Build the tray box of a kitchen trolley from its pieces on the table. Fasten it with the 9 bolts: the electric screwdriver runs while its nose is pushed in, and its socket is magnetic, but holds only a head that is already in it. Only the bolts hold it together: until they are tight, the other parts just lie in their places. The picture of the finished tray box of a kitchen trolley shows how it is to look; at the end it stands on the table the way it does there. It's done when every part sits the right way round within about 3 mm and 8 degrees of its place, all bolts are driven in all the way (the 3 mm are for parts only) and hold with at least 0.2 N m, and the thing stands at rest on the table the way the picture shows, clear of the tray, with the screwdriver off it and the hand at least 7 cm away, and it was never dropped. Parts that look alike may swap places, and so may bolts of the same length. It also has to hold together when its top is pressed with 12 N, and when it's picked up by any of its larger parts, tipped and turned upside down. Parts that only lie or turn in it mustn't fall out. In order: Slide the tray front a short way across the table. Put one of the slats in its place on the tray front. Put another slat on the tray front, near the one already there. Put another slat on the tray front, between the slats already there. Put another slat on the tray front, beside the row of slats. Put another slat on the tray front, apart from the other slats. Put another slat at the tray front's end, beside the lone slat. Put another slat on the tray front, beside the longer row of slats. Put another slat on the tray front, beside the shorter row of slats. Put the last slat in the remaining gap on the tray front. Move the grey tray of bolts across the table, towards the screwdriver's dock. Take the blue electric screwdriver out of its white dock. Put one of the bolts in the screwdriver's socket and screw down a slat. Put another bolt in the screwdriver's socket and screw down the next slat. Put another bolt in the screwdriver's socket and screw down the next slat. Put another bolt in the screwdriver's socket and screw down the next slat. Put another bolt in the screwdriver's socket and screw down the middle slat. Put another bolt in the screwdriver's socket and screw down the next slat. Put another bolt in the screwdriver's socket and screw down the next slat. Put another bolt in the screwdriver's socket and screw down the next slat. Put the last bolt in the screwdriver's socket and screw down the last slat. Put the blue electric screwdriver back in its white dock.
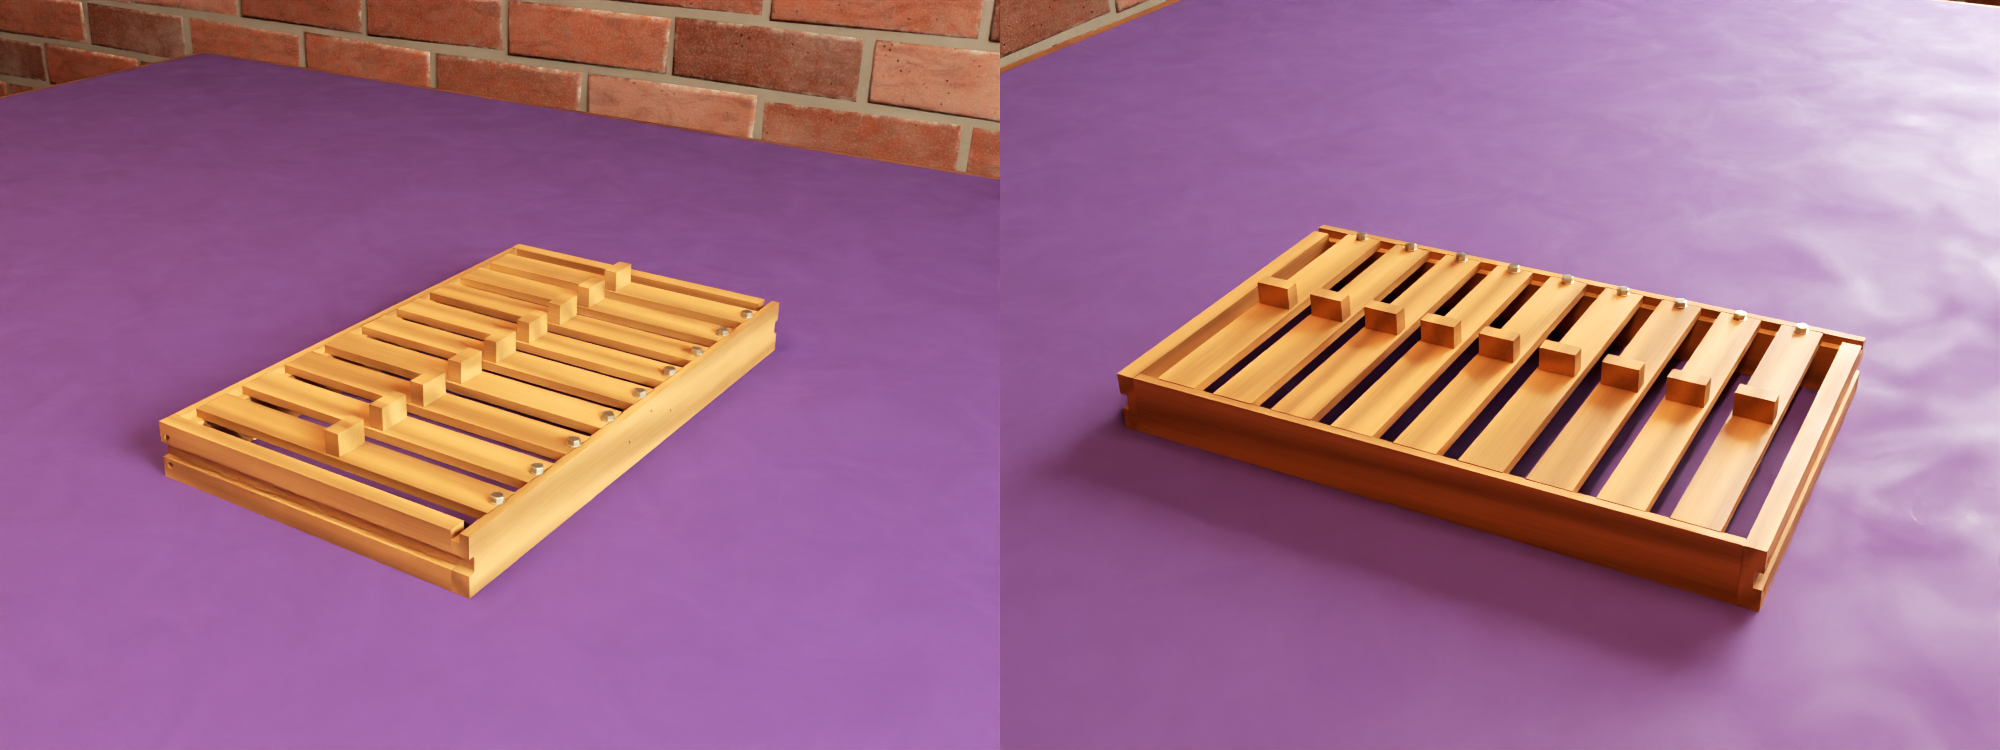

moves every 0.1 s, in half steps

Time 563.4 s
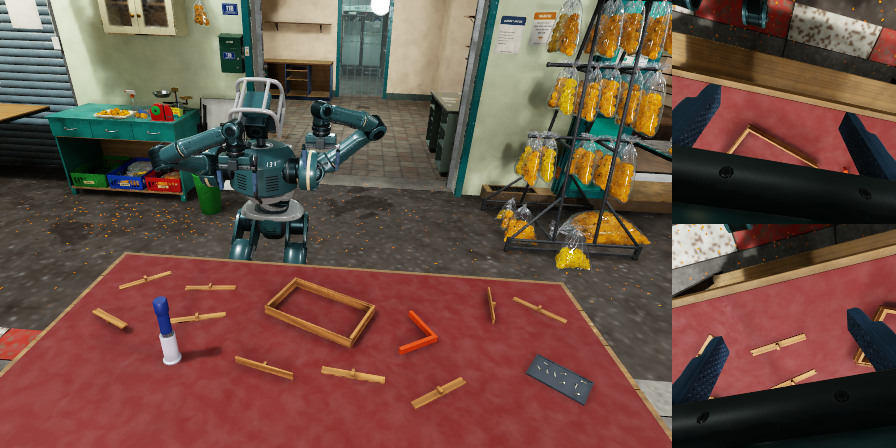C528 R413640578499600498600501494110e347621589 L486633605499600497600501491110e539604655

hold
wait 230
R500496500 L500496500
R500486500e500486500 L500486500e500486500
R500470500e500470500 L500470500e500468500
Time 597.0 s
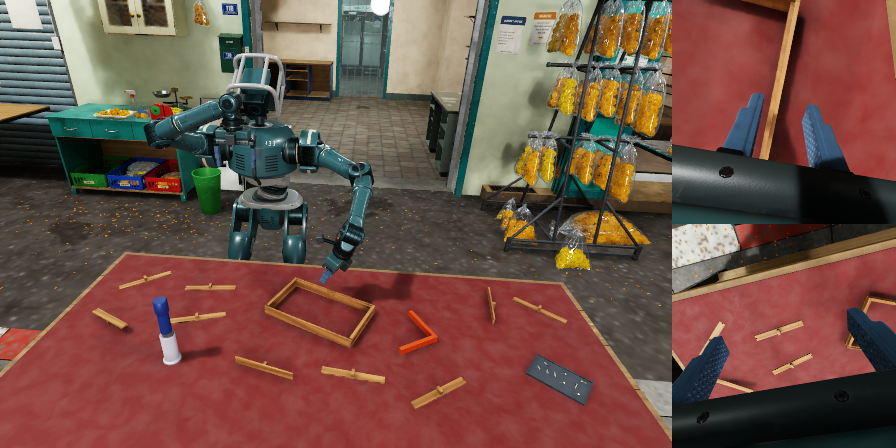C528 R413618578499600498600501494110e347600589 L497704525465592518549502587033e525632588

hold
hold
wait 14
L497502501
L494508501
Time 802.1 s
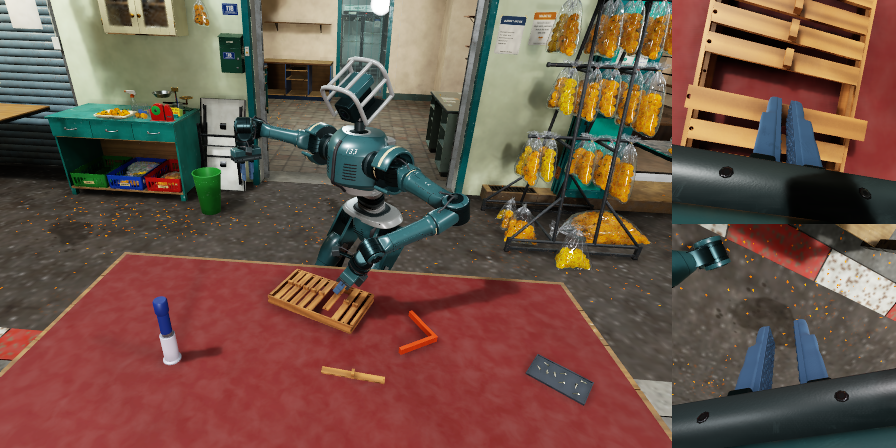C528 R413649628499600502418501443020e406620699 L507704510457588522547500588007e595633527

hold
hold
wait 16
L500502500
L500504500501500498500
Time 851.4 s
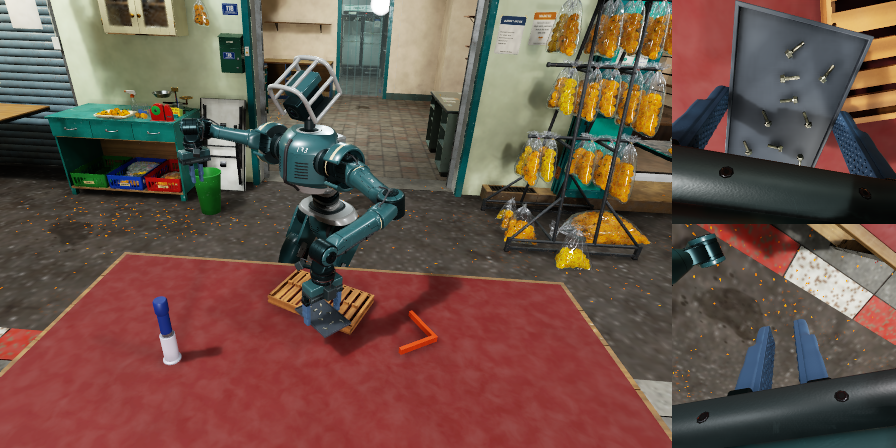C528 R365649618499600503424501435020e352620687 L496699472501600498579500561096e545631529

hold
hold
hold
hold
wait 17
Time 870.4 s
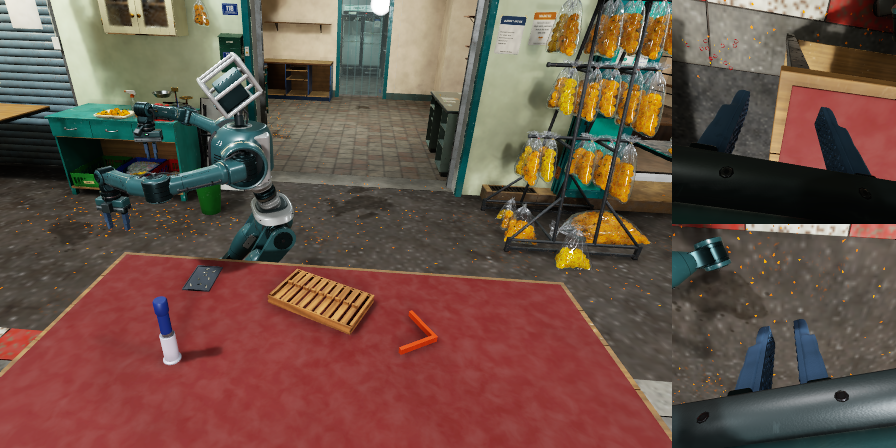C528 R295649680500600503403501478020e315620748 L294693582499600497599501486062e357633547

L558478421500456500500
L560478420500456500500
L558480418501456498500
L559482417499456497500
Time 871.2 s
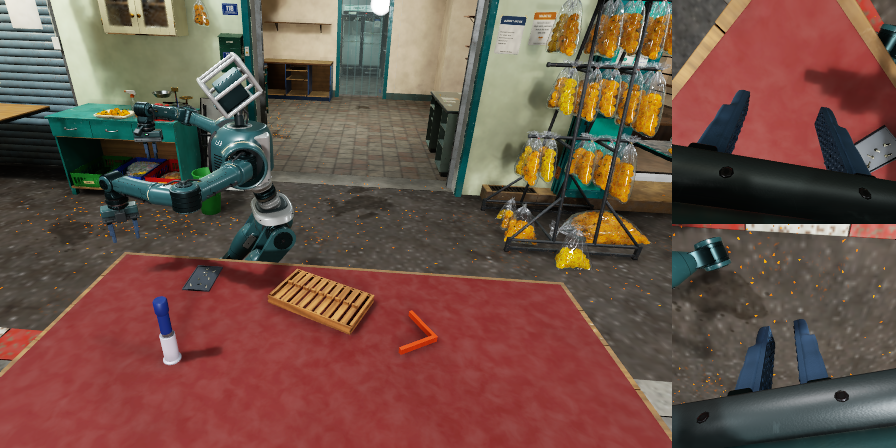C528 R295649680500600503403501478020e315620748 L320684547501600498587501550062e388629524

L557480420498456499500
L560480420498456499500e577488480
L560480420500456500500
L558482421500456500500
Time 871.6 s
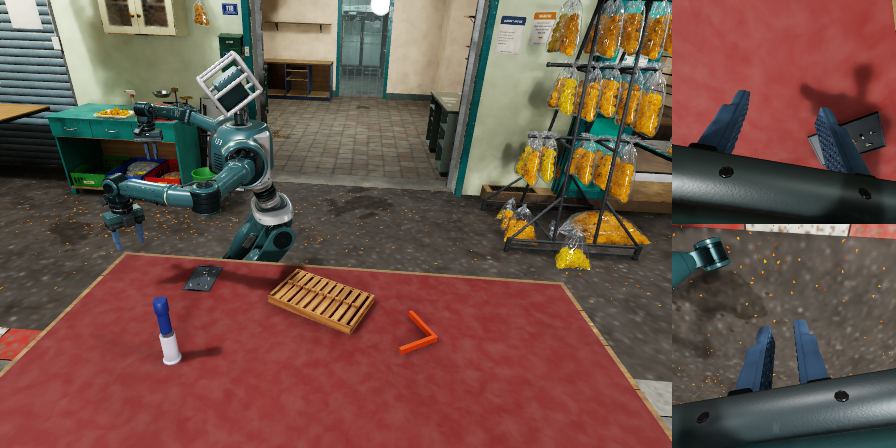C528 R295649680500600503403501478020e315619748 L334680530501600498566501575062e405627519

L558484421500458500500
L557482420500458500500
L556482422499456497500
L557482423499456497500
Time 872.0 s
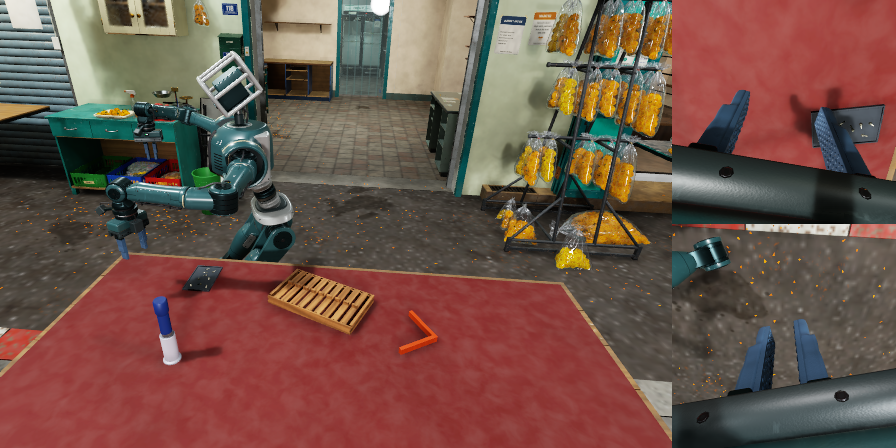C528 R295649680500600503403501478020e315619748 L347676514503600499538500592062e418627518

L557480423500456500500
L560480420500456500500
L560482420498458499500
L560482420498456499500
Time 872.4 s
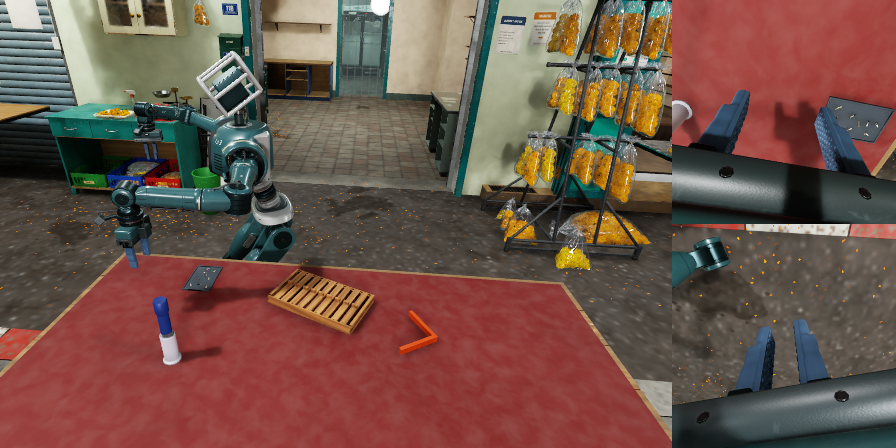C528 R295649680500600503403501478020e315619748 L360672498503600499506500600062e428627519

L558480421500456500500
L558480421500456500500
L560482420498456499500
L560482420498458499500
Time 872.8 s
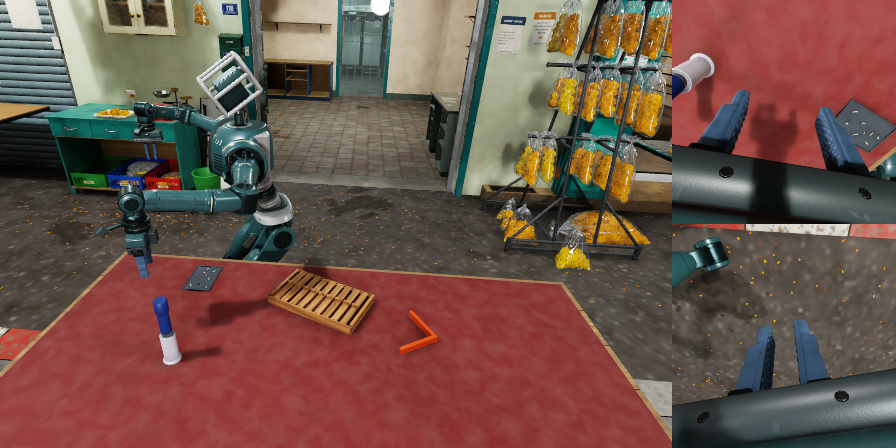C528 R295649680500600503403501478020e315619748 L373668481503600500473500596062e433627520

L561482418500458500500
L558480418500456500500
L557482420498456499500
L552482420498458499500
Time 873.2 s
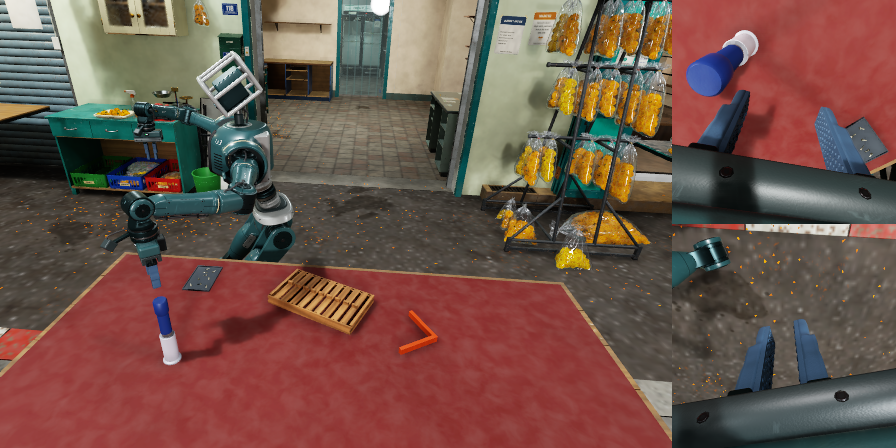C528 R295649680500600503403501478020e315619748 L386664465502600502444500583062e431626520

L549482424498460499500
L544484436498464499500
L532488454498476499500
L519492469498486499500
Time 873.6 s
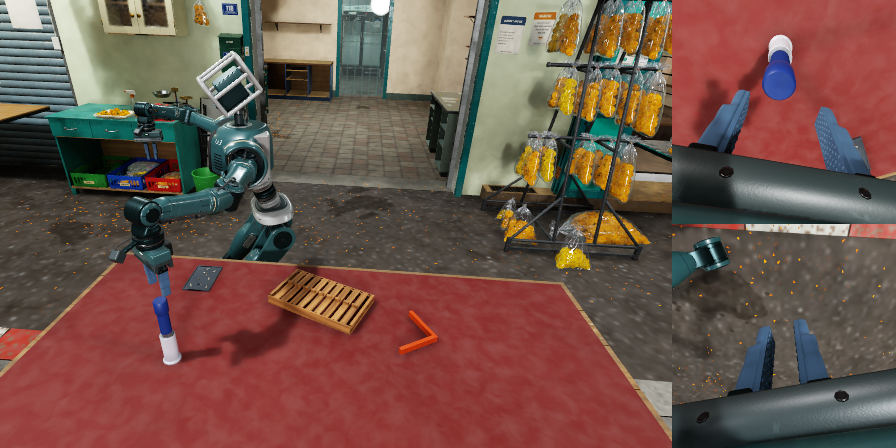C528 R295649680500600503403501478020e315619748 L394661453502600503427499568062e421624519

L507494483497492498500
hold
L499500497
hold
hold
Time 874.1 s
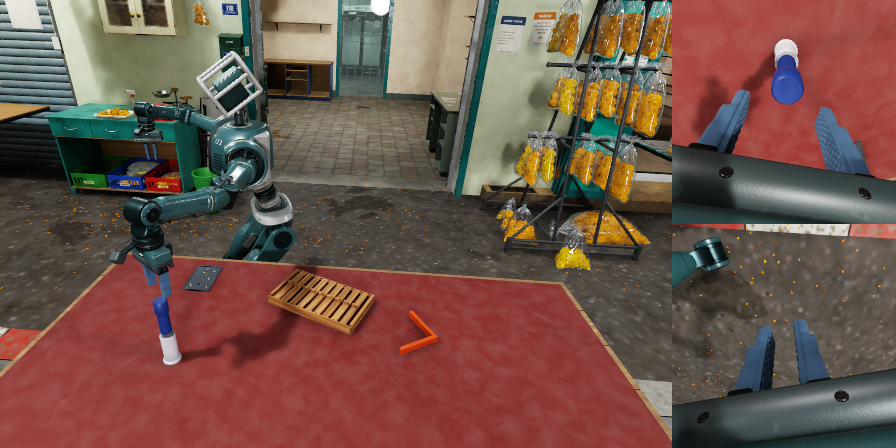C528 R295649680500600503403501478020e315619748 L395660452503600502425501566062e418622519

hold
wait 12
L500504500
L498510499
L498518499
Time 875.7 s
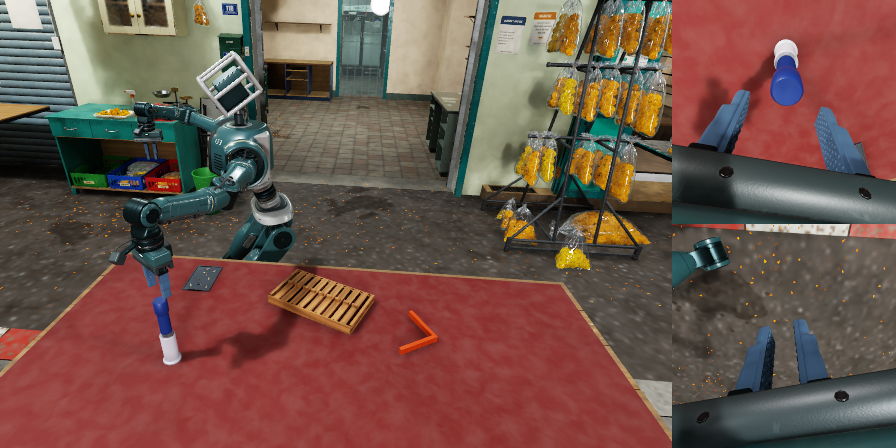C528 R295649680500600503403501478020e315619748 L394661452503600502425501566062e418623519

L496526499
L496536499
L497544498
L498550499501500503500
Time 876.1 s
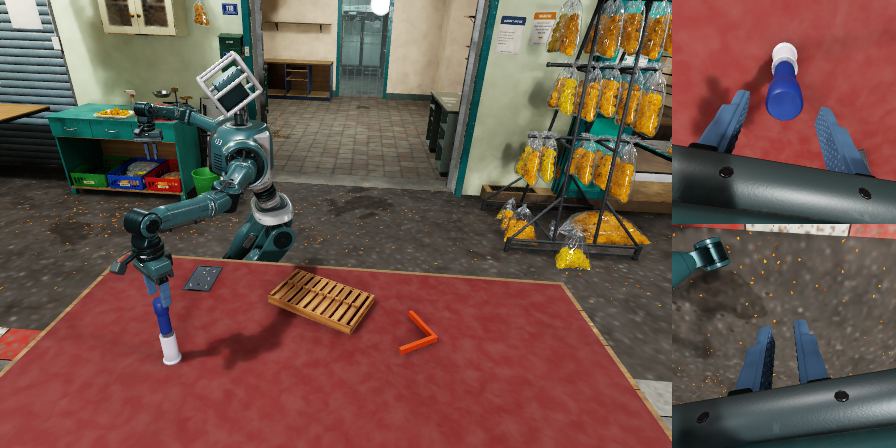C528 R295649680500600503403501478020e315619748 L394669451503600502425501566062e419626518

L498554499
L500558500
L500556500500500500482
L500550500
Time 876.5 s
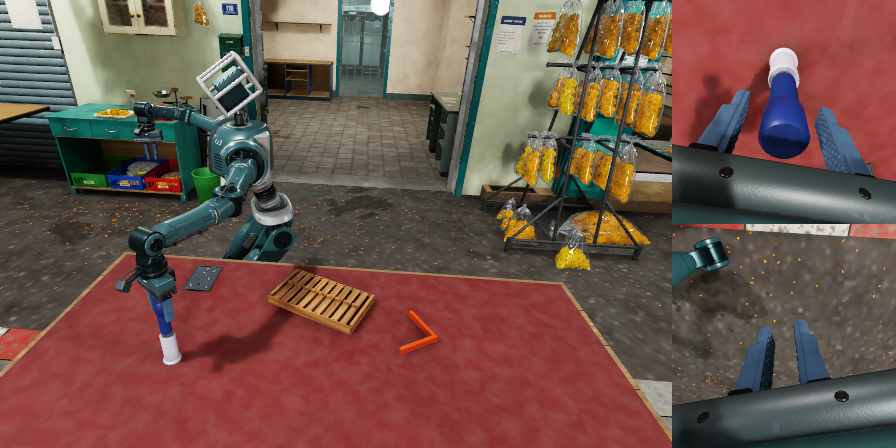C528 R295649680500600503403501478020e315619748 L393681451502600502425500566059e421629519

L500540500
L500530500
L500522500
L500514500
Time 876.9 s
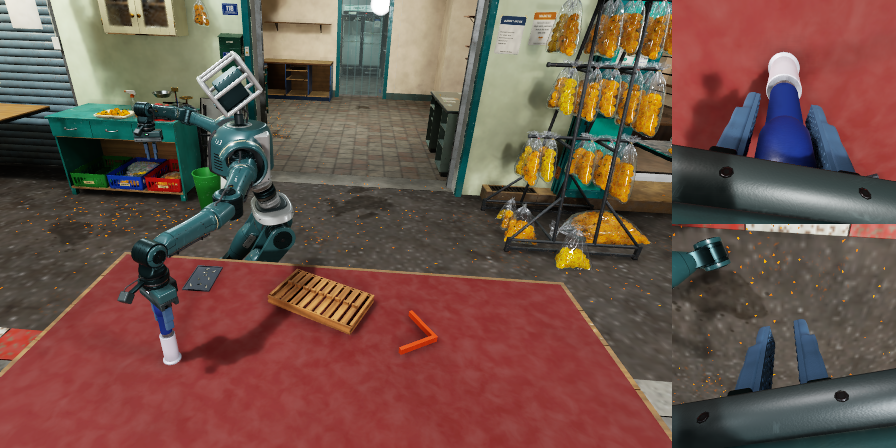C528 R295649680500600503403501478020e315619748 L393688451502600502425500566044e421632519

L498510499
hold
hold
L500504500
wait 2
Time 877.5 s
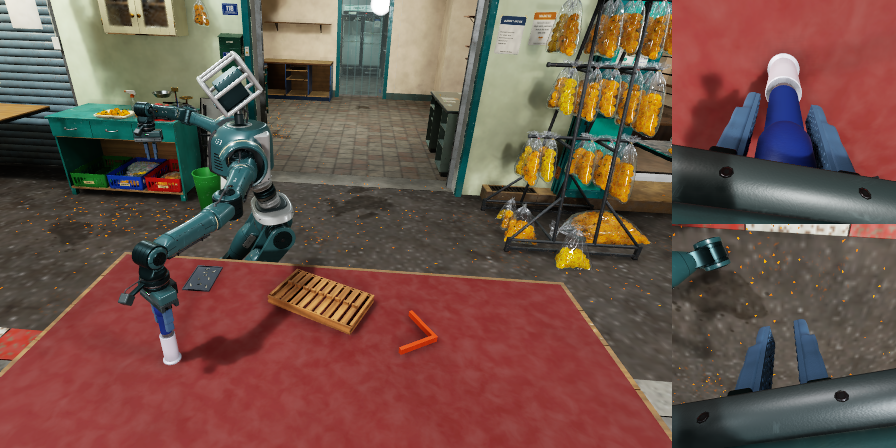C528 R295649680500600503403501478020e315619748 L393689451502600502425500566044e421632519

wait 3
L500504500500500500460
L500504500500500500460
L500504500500500500460
L500504500500500500464
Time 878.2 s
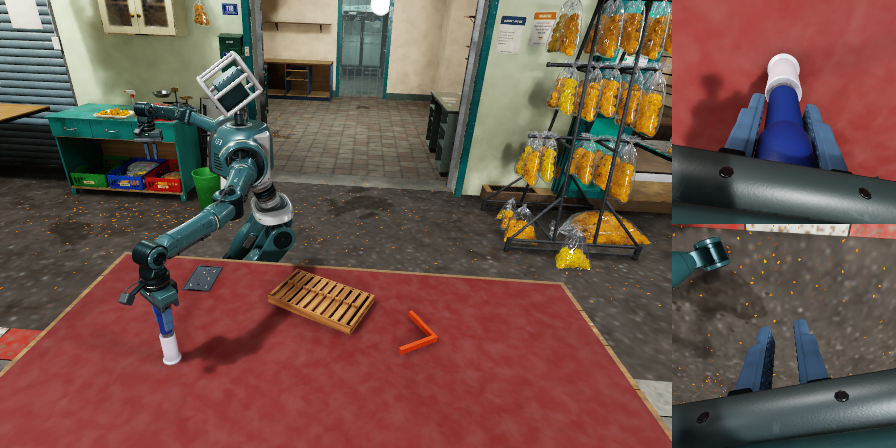C528 R295649680500600503403501478020e315619748 L393689451502600501425501566036e421632519

hold
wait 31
L500498500
L500490500
L500472500
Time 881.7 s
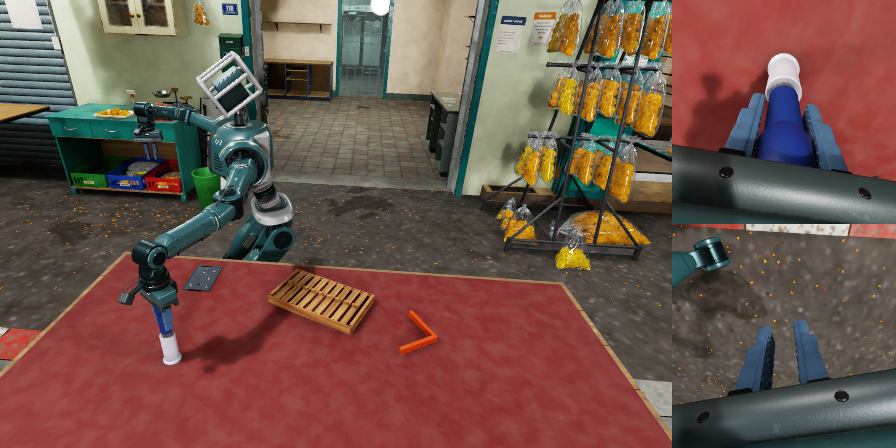C528 R295649680500600503403501478020e315619748 L393688451502600502425500566036e422632519

L500454500
L499442502
L499440502
L500440500
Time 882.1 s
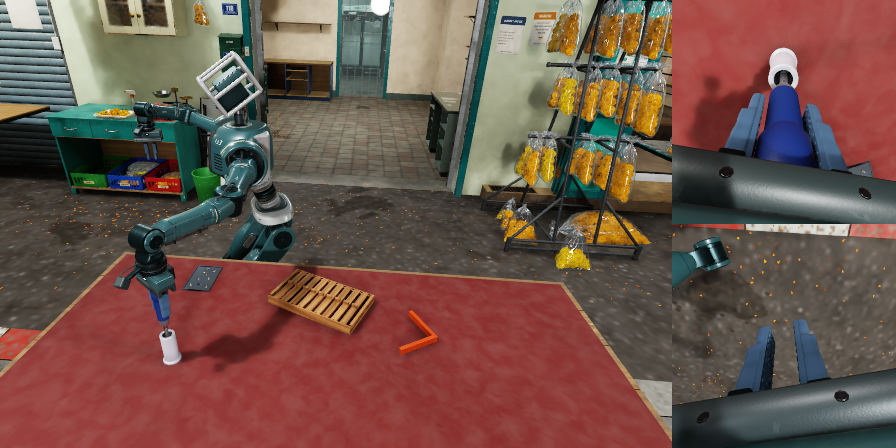C528 R295649680500600503403501478020e315619748 L393676451502600501425500566036e422629519

L500440500
L500438500
L501440503
L494446508500502500500
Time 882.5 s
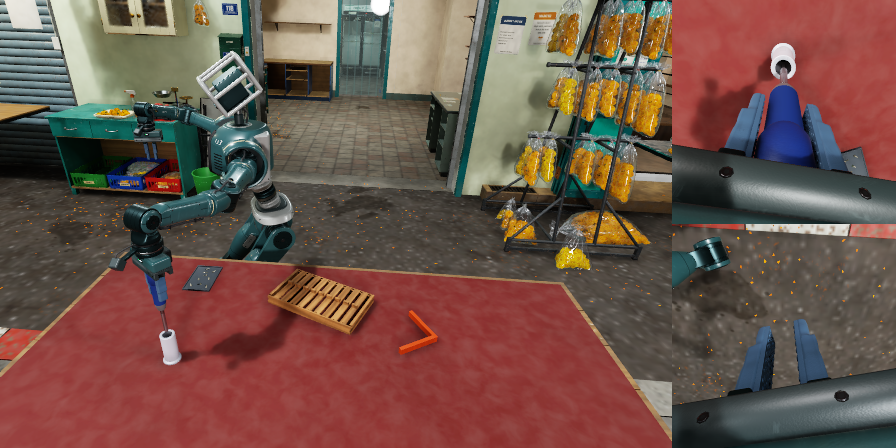C528 R295649680500600503403501478020e315619748 L393663451502600501425500566036e419624518

L488454518501506498500
L475464536500510500500
L462476556500514500500
L452488571500520500500
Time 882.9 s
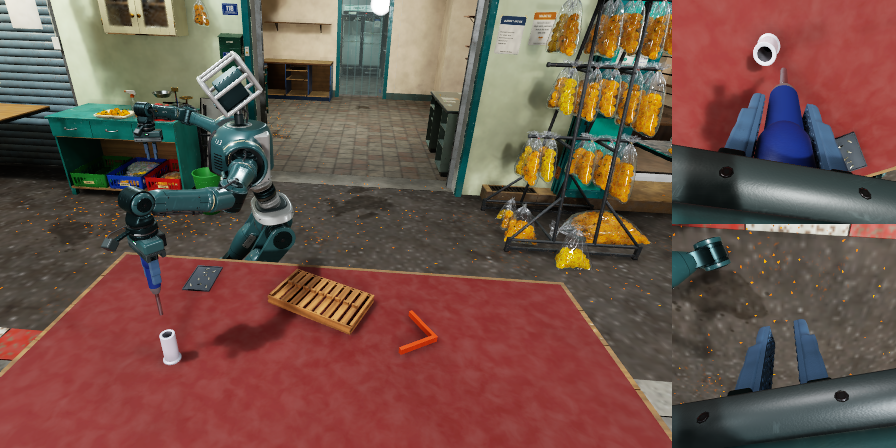C528 R295649680500600503403501478020e315619748 L387657460502600501431501572036e424624519

L443496580502522501500
L440498585502522501500
L440500585503524499500
L439502586501524498500
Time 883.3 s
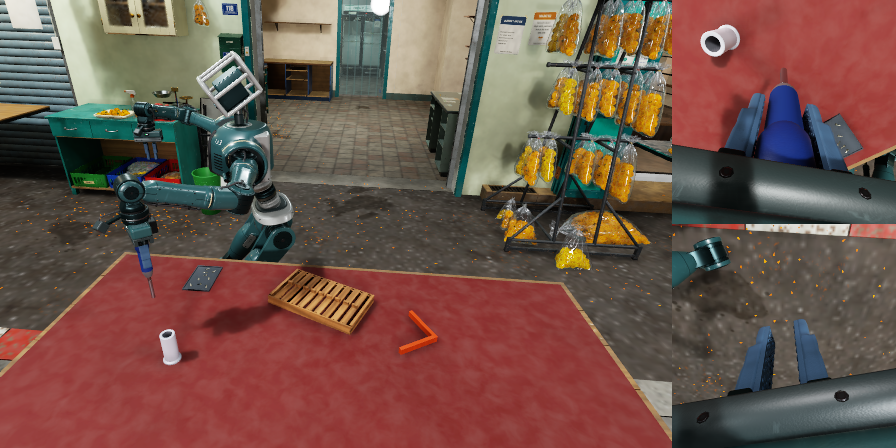C528 R295649680500600503403501478020e315619748 L375657477503600501445501583036e429626519

L438502588502522501500
L440500588502522501500
L441500586502524501500
L441500583502524501500e478494497
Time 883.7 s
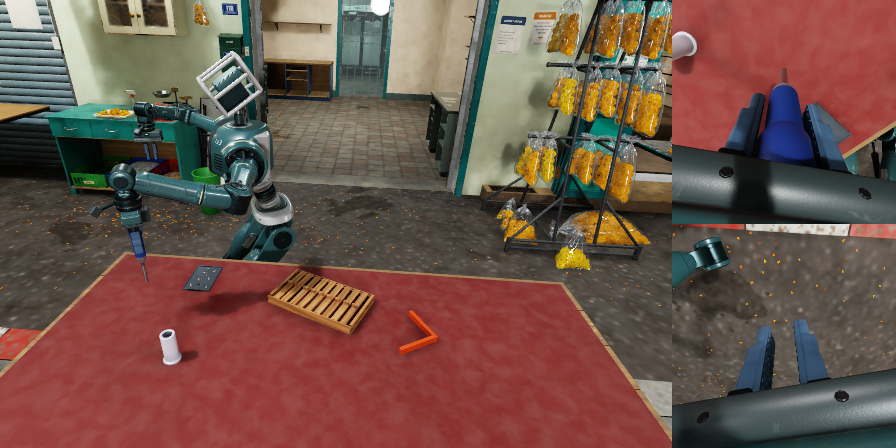C528 R295649680500600503403501478020e315619748 L362657495503600500459501591036e427627519

L441502583502524501500
L444500578500522500500
L450500570500520500500
L464498553502514501500
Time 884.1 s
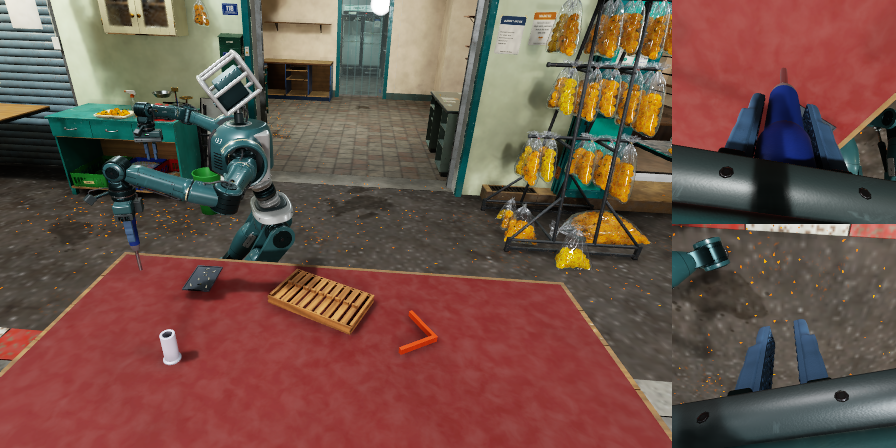C528 R295649680500600503403501478020e315619748 L351658511503600500474501597036e420626518

L476498535502510501500
L489498517
L495498507
hold
hold
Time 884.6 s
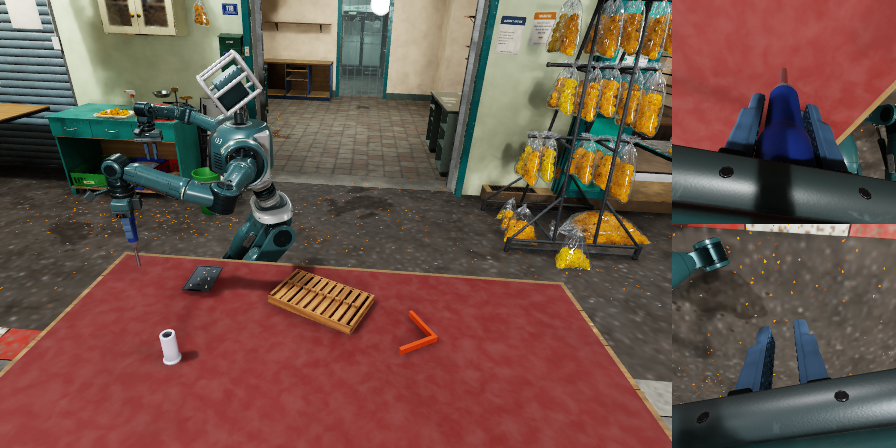C528 R295649680500600503403501478020e315619748 L349658514502600500477500597036e417626518

hold
hold
B496502508
B490507523
L504498498500500500500 B483512541
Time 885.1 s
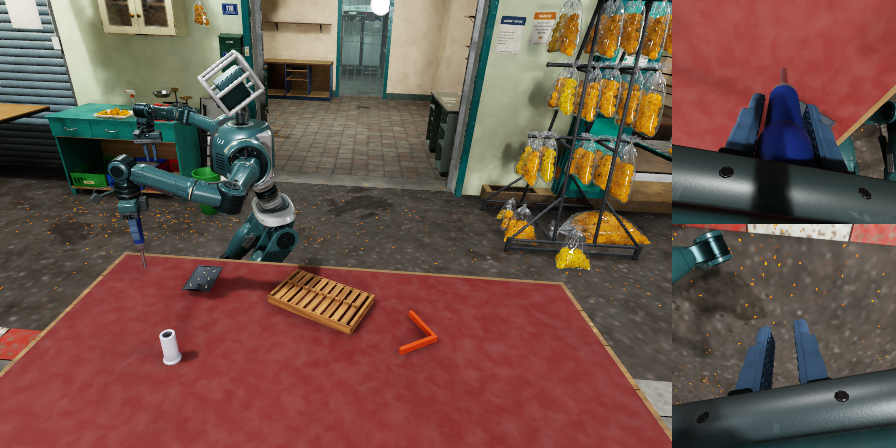C528 R297649675500600502404501473020e314619745 L358657511503600500473501596036e423626518

B477515555
B472517563
B471518566
B472517563
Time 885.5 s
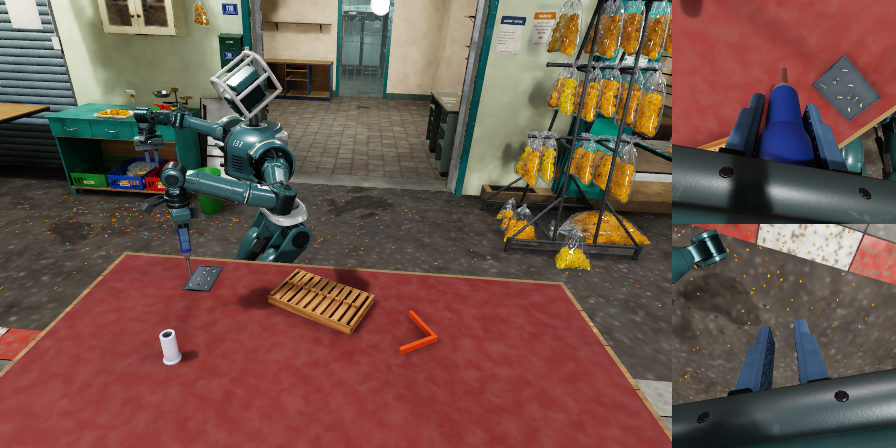C528 R309649651500600503410501456020e313619724 L400658501502600501455500589036e460626520

B476515556
B482512543
B489507527
B495503512
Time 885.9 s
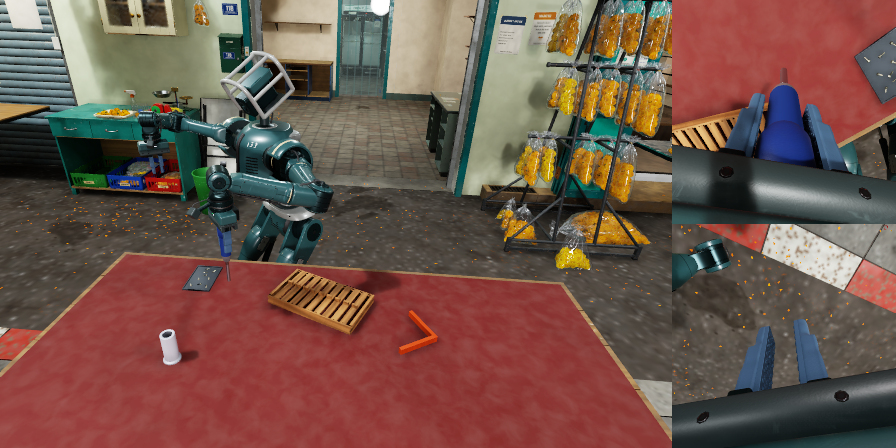C528 R319649637499600503416501446020e314619709 L425658499502600501446500584036e487626527

B496505513
B492512527
B486519545
B481524558
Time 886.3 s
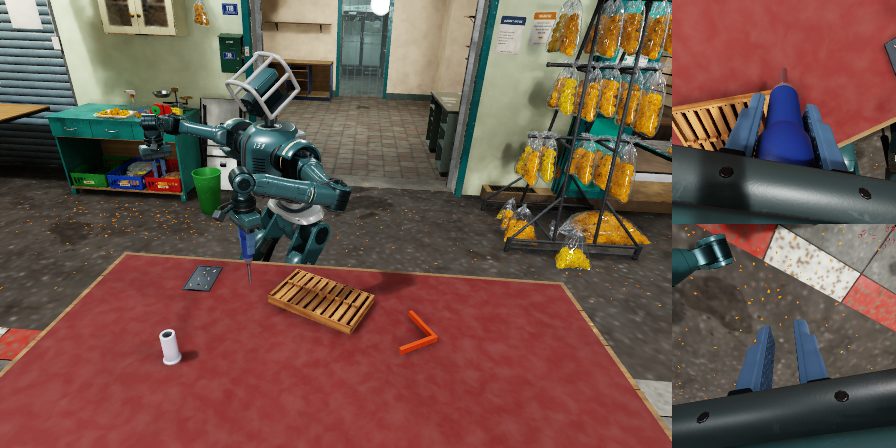C528 R327649625499600502421501438020e315619698 L446658497502600501438501578036e502626530

B478526565
B478527566
B480525561
B484520551
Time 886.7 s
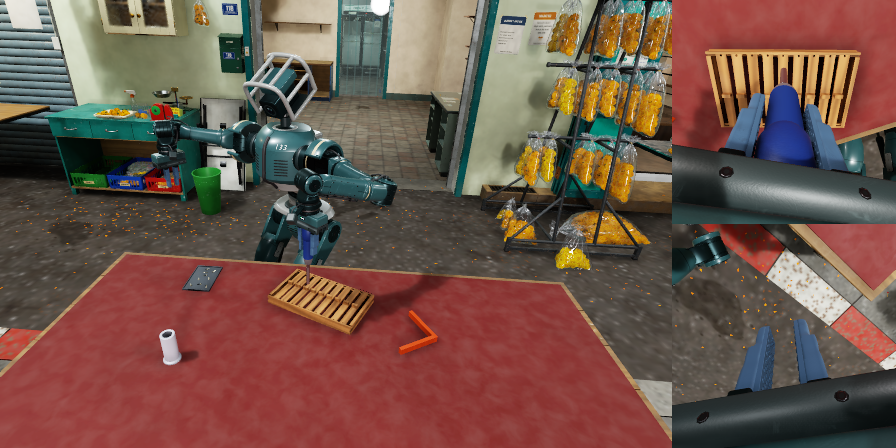C528 R348649603498600502434501425020e323619672 L490658500502600501424500565036e538626543

B488514536
B494507518
B498504510
B498508517
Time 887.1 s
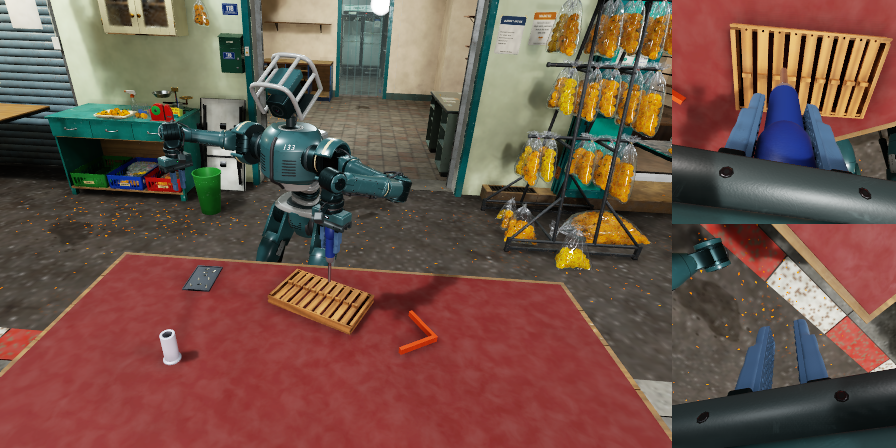C528 R355649597499600502439501421020e327619663 L502657503502600502420501561036e552626550

B495516533
B492524548
B490529558
L500498500 B489531563
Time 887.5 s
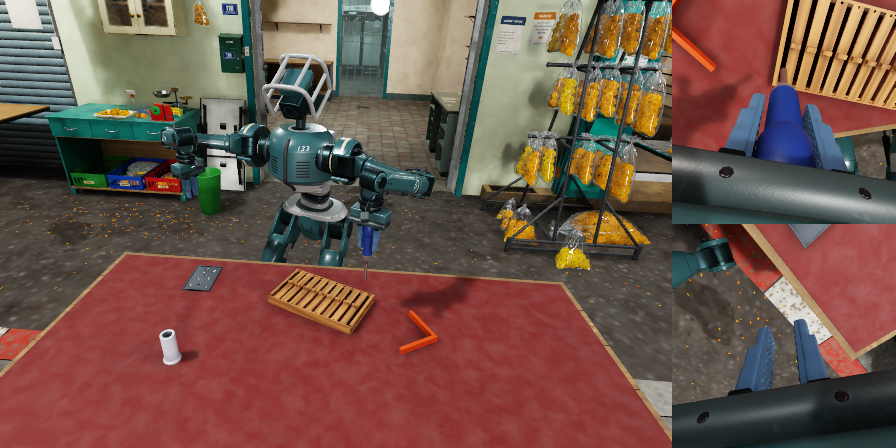C528 R375649580498600502451501413020e335619644 L534658508502600502412501548036e573626560

B488531563
B489528557
B492523547
B495516534
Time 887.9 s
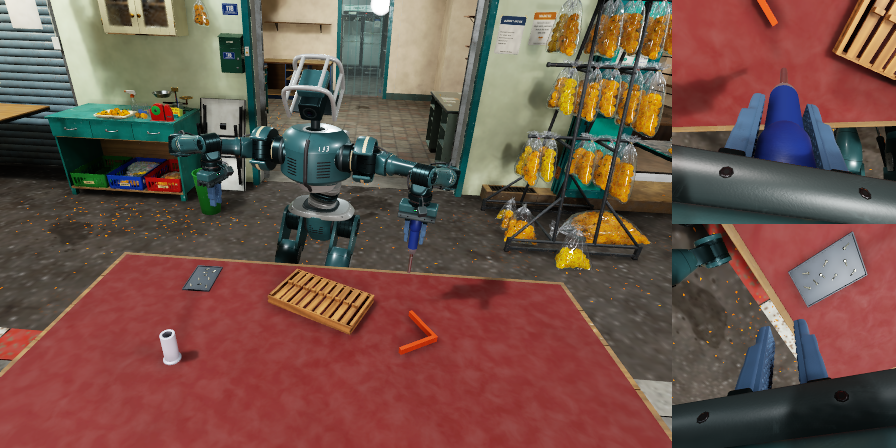C528 R399649566498600502466501406020e351619621 L568658520501600502406500534036e599626579

B497509518
hold
hold
hold
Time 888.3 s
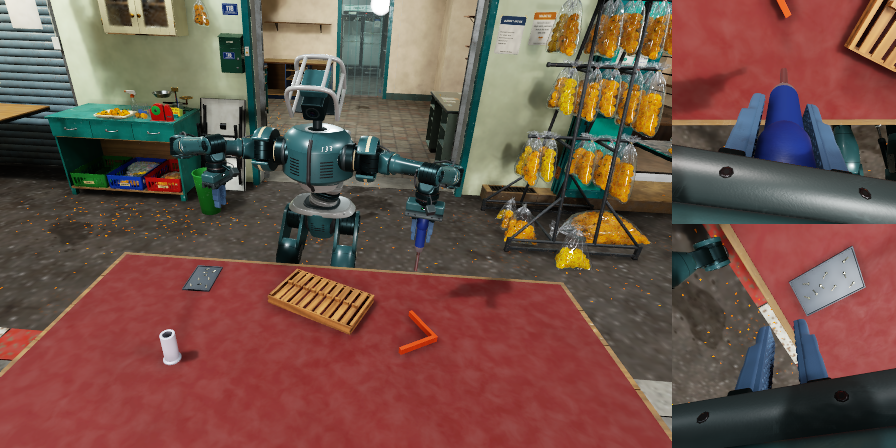C528 R401649564498600502468501405020e354619617 L571657522501600502405501532036e603626583

hold
hold
hold
hold
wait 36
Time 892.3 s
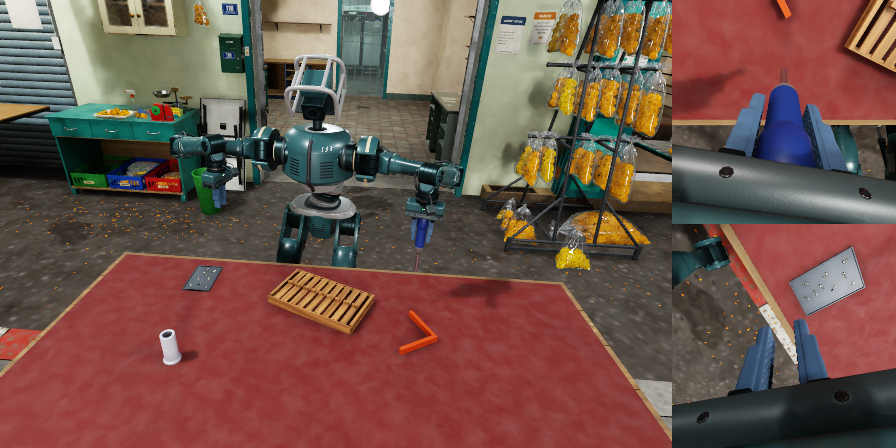C528 R402649564498600502468501405020e354619617 L571658522501600502405501532036e603626583

R498504499500500500540 L494498501500502500500
R495514497500498500540 L484500502500506500500
R490528490500496500540 L467502502500512500500
R482548483500492500540 L445506506500520500500
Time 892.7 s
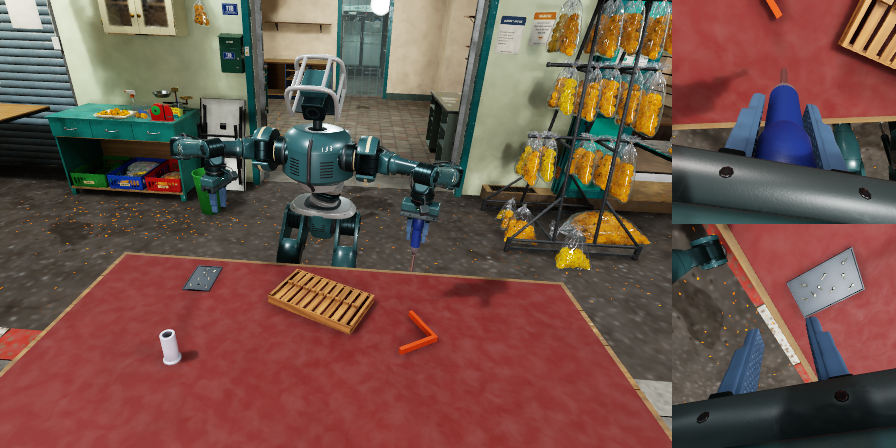C528 R400653563498600501470501405045e354620617 L566658522501600502407501538036e603626582

R477566477500490500540 L424508509500528500500
R470582473500488500540 L411508510500532500500
R467590470500486500540 L404508512500534500500
R468590469500486500533 L402510513500536500500
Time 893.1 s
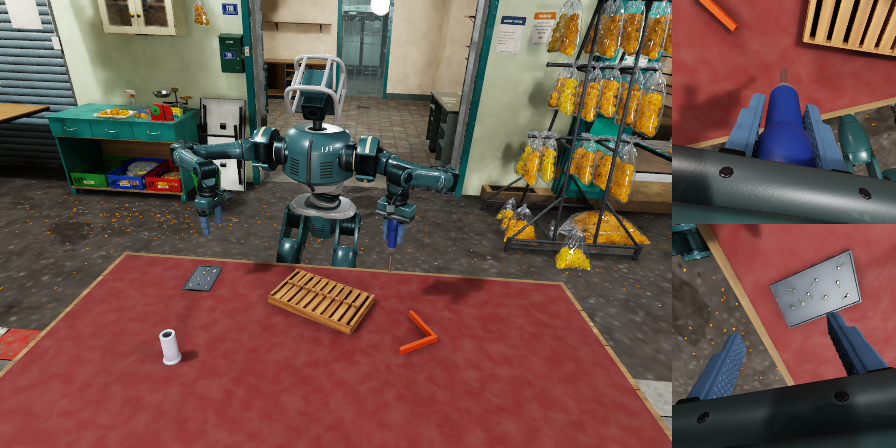C528 R394671557498600502479502402081e353626618 L548661524502600501419501559036e598628574

R471588468498488499500 L399512513500536500500
R471586468497488501500 L402512513500536500500
R471584471499486502500e505522489 L404510512502536501500e451500455
R474576475500488500500 L404508512501536503500
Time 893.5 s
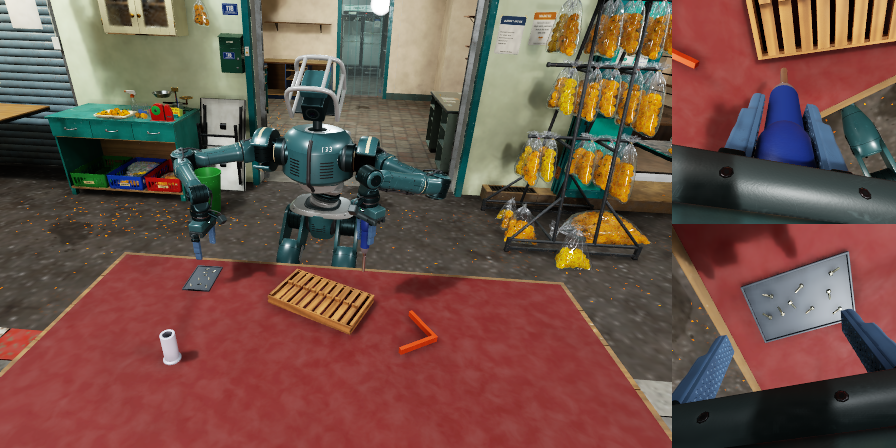C528 R387689550497600502489501401100e354632616 L527663526503600501438501579036e588629564

R479562478498490499500 L403506514499536502500e443492456
R486544485 L401506515500536500500e437482457
R490526490499496502500e503510495 L401508515500536500500
R496512495 L402510513499536502500e427496462
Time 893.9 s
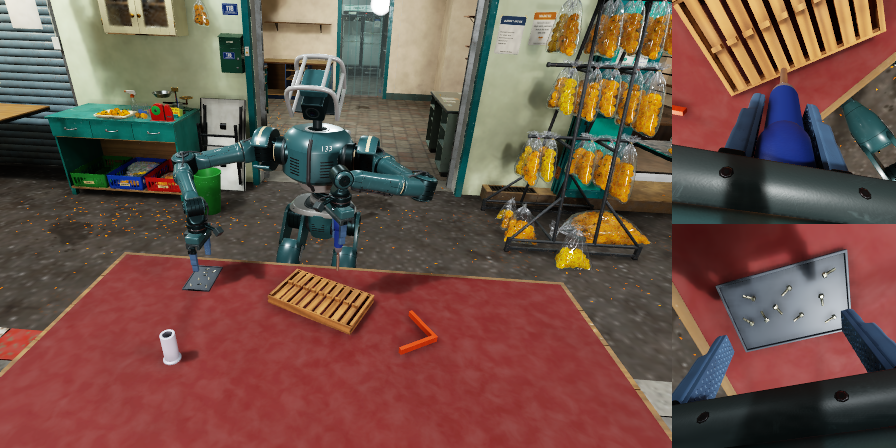C528 R384698547497600501493501400100e355635614 L506666529503600501462501592036e574627555

L403510514500536500500
L402504516500536500500
L401508515499536502500
L402510513499536502500
